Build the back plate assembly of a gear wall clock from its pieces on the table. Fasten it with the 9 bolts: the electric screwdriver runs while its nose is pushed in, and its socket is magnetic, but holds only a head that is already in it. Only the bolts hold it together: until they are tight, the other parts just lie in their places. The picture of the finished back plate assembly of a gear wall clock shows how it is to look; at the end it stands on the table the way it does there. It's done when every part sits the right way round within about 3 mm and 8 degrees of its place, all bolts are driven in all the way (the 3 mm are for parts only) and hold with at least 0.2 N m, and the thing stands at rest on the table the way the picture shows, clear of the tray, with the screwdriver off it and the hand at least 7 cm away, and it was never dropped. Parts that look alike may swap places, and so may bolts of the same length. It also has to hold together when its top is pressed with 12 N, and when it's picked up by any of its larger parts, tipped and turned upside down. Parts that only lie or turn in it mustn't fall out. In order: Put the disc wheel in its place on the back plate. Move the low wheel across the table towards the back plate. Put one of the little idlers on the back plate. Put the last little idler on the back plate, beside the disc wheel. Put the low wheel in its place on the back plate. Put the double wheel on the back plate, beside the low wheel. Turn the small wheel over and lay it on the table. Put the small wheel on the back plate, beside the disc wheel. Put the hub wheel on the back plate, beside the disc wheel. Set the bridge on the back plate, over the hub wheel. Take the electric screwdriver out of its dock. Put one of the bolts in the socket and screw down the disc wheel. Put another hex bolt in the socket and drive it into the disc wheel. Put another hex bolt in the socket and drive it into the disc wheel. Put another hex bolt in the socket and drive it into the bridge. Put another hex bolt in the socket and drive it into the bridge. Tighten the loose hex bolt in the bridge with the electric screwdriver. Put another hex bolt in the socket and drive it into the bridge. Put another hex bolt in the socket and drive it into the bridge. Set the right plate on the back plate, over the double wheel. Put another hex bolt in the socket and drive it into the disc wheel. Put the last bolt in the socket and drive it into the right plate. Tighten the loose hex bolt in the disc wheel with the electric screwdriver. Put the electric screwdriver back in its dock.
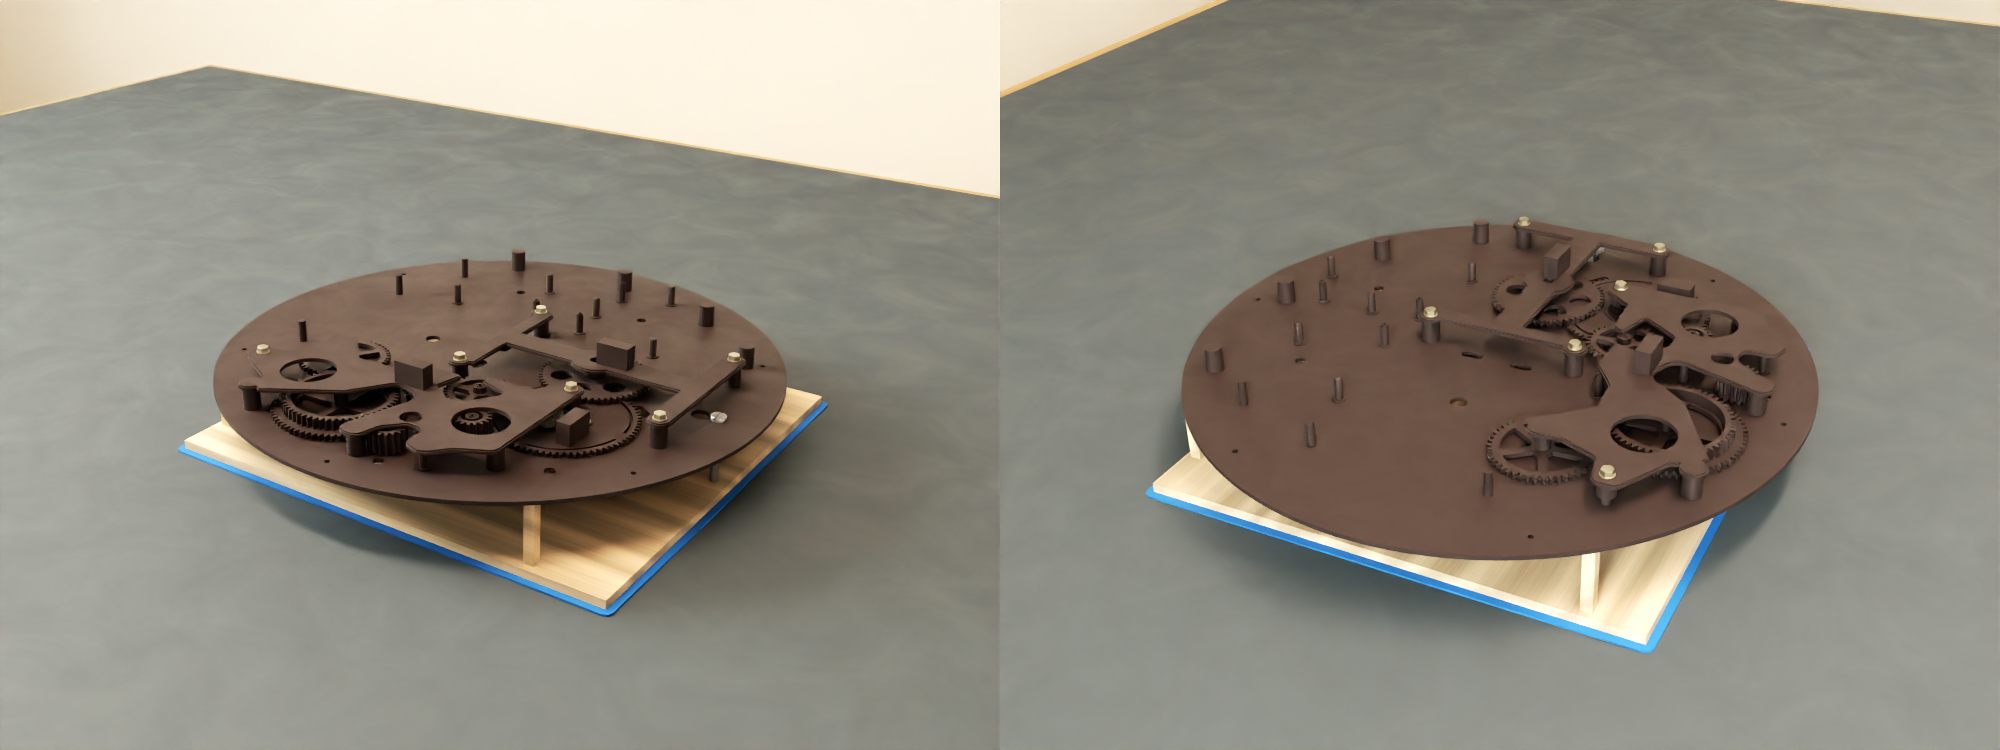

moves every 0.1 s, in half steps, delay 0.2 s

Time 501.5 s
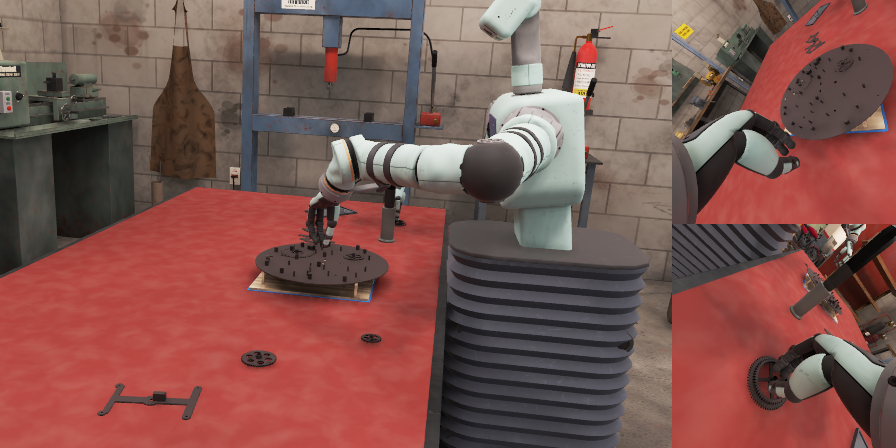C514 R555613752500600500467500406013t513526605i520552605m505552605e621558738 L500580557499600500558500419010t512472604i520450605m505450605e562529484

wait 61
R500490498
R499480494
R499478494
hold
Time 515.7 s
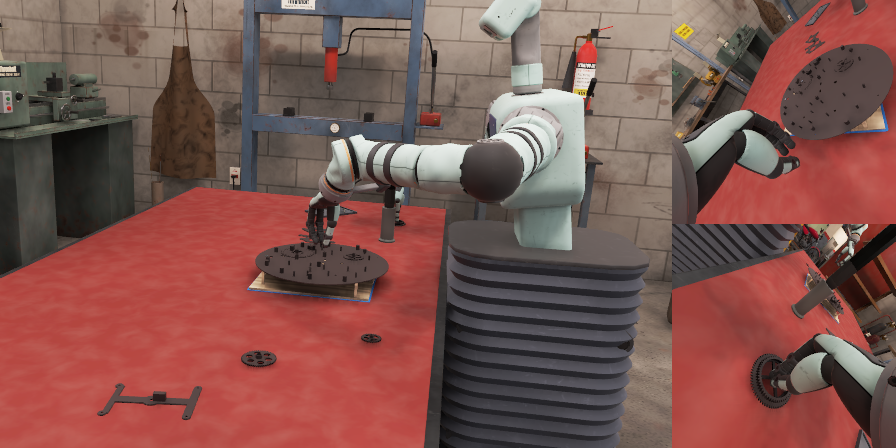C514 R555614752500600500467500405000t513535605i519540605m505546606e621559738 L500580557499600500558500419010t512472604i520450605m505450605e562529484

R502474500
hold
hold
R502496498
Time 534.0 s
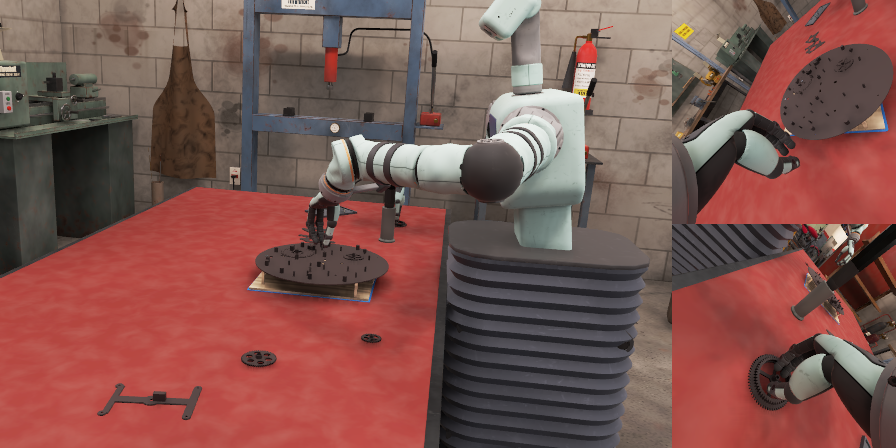C514 R555614749500600500467500406014t513526604i520553605m505553605e622559738 L500580557499600500558500419010t512472604i520450605m505450605e562529484

Rt500505500i500497500m500496500
Rt500504500i500497500m500496500
Rt500505500i500497501m500496500
Rt500505500i500496500m500495500
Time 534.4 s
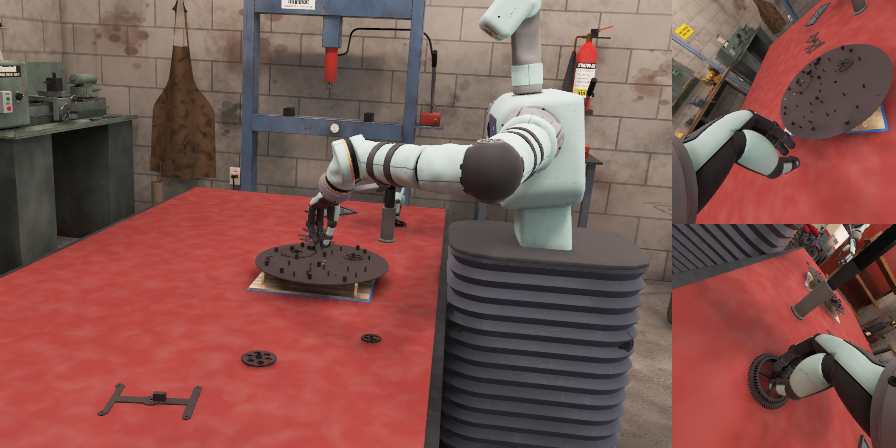C514 R554614749500600501467501406005t513531605i520549605m505548605e622560737 L500580557499600500558500419010t512472604i520450605m505450605e562529484

R502498498i500495500m500495500
Rt500500499i499494500
Rt500504499i499499500m500500499
hold
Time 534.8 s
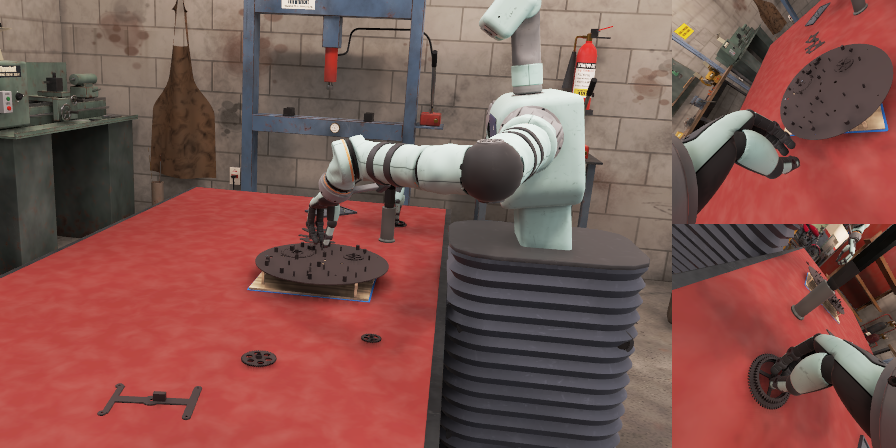C514 R554614749500600501467501406000t513532605i521545606m505542605e622559738 L500580557499600500558500419010t512472604i520450605m505450605e562529484

R502498500498500500500m500501500
hold
Rt501504499
hold
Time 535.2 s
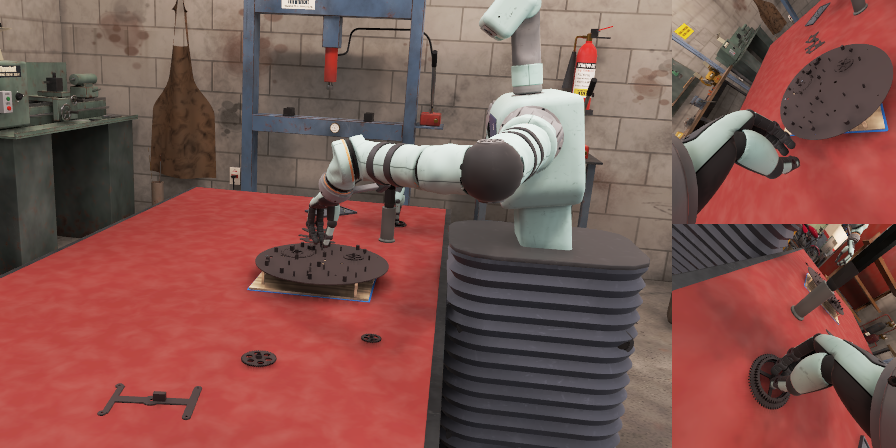C514 R555614749500600500467500406000t512533605i520547606m505543605e622560738 L500580557499600500558500419010t512472604i520450605m505450605e562529484

hold
hold
Rt501503499
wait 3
R502496498
R502490498i500499499
R502482500
R502478500
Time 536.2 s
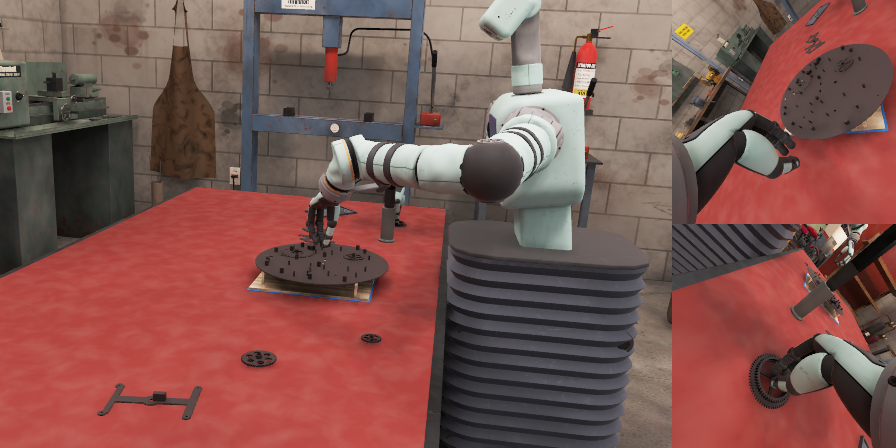C514 R555614749500600500466500406000t513534605i520547606m505543605e622559738 L500580557499600500558500419010t512472604i520450605m505450605e562529484

R502476498
R500480498
hold
hold
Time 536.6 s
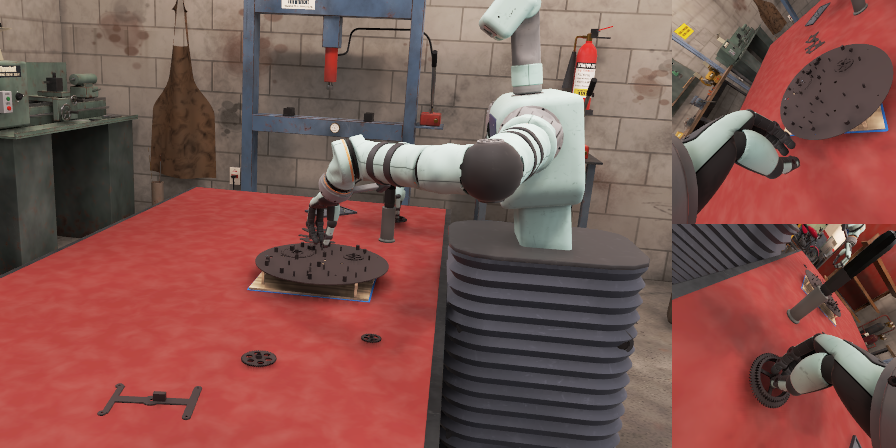C514 R554610749499600500466500406000t513534605i520547605m505543605e623557739 L500580557499600500558500419010t512472604i520450605m505450605e562529484

R502498500
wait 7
Rm500499499
hold
hold
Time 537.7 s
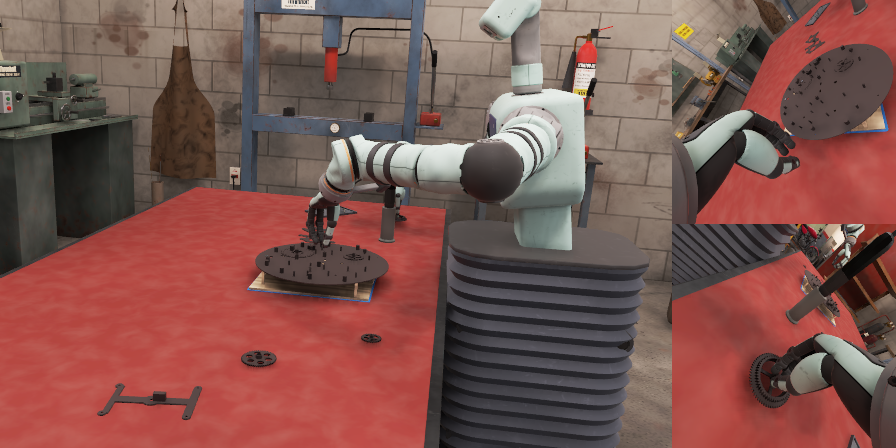C514 R554610749499600500467500406000t513534605i520547605m505543605e623557739 L500580557499600500558500419010t512472604i520450605m505450605e562529484

hold
hold
hold
Ri499498499
hold
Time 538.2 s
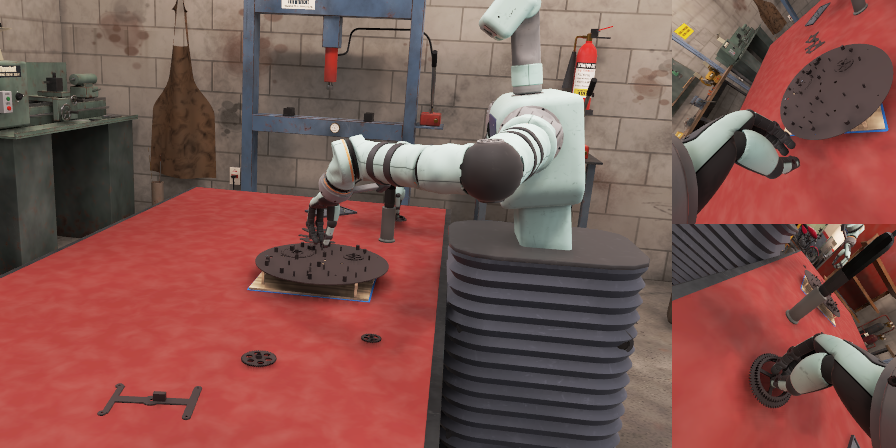C514 R554610749499600500467500406000t513534605i520547605m505543604e623557739 L500580557499600500558500419010t512472604i520450605m505450605e562529484

hold
Ri500498500
hold
hold
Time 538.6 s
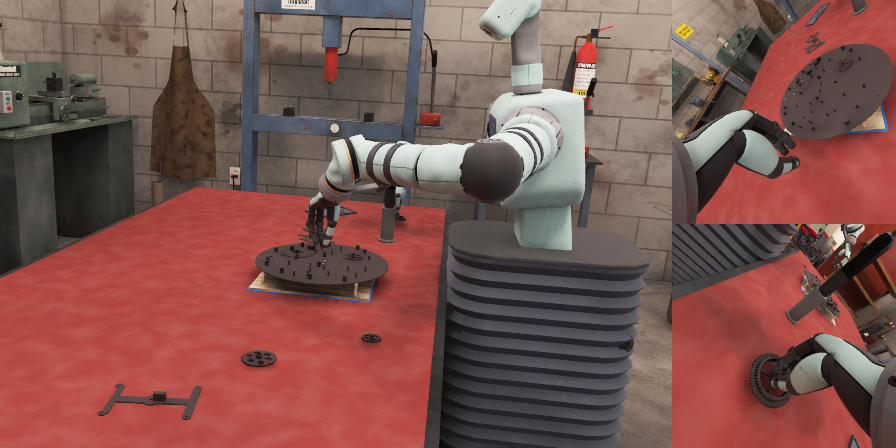C514 R554610749499600500467500406000t513534605i520547605m505543604e623557739 L500580557499600500558500419010t512472604i520450605m505450605e562529484

R502494498
R502482498
R502468498
R498452500
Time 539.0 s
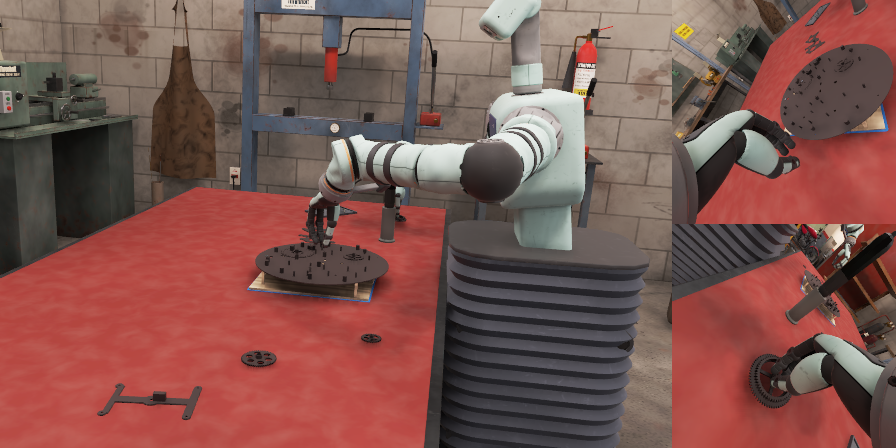C514 R554608748499600500466500406000t513534605i520547606m505543604e624556739 L500580557499600500558500419010t512472604i520450605m505450605e562529484

R490440503
R471432506
R451430509500502500500
R434440516
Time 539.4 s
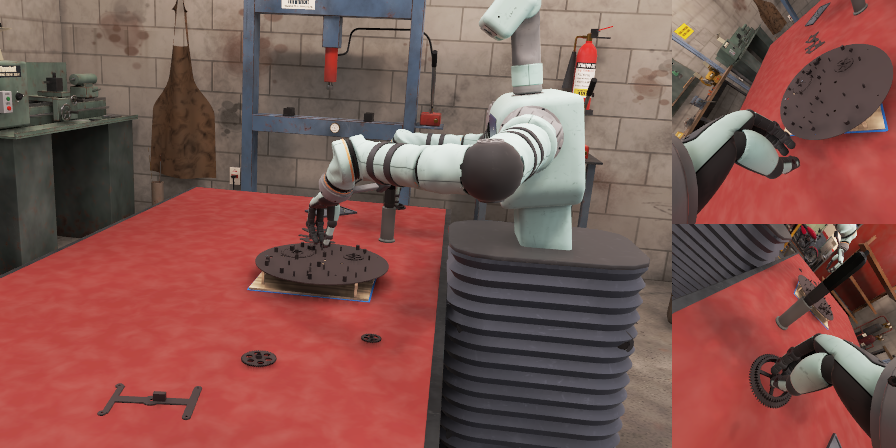C514 R551596749499600500467500406000t513534605i520547606m505543604e621549742 L501580557499600500558500419010t512472604i520450605m505450605e562529484

R423452524
R422460522
R427466515500502502500
R435472512
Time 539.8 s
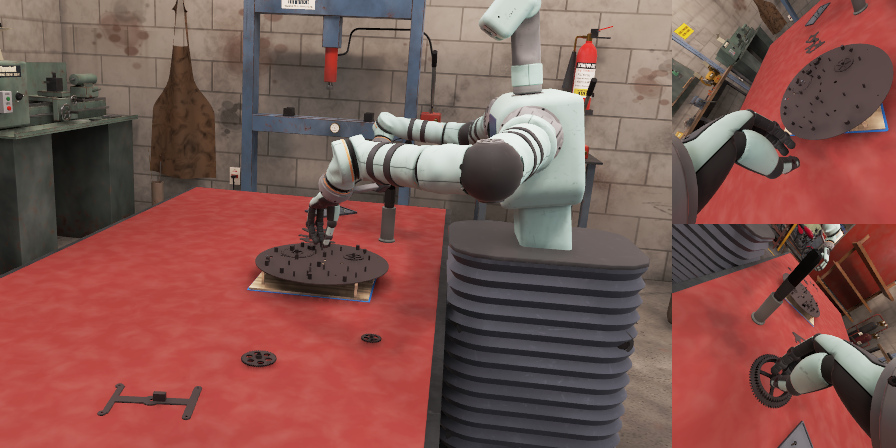C514 R535586754500600500466500406000t513534605i520547606m505543604e604544743 L500580557499600500558500419010t512472604i520450605m505450605e562529484

R443476510502502502500
R453480509
R462484506
R478490501
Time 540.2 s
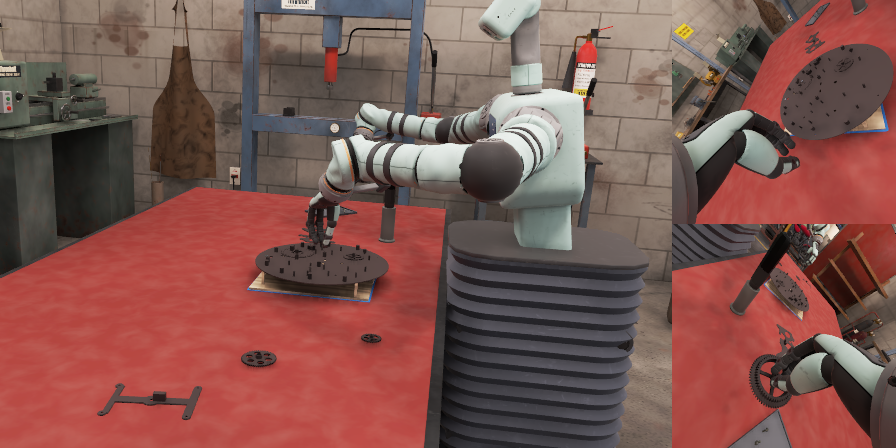C514 R522581757499600499464499407000t513534605i520547606m505543604e588541740 L500580557499600500558500419010t512472604i520450605m505450605e562529484

R494494499
hold
hold
hold
